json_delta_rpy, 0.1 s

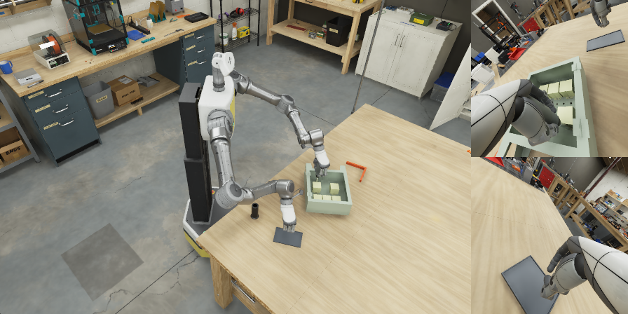R 467 -533 83, 0 0 -100, 17 -98 0, 0, tips 18 39 122, 19 63 124, 7 47 80, -11 44 71. L 647 -153 129, -3 7 -100, -51 86 8, 21, tips 16 -31 133, 27 -67 134, 7 -70 133, -11 -46 60. Base. Camera 288 -1589 1554, -7 73 -68, 100 8 -1

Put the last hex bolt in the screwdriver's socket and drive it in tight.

{"left": {"position": {"x": -0.1, "y": 0.8, "z": -1.3}, "grip": 0.06}}
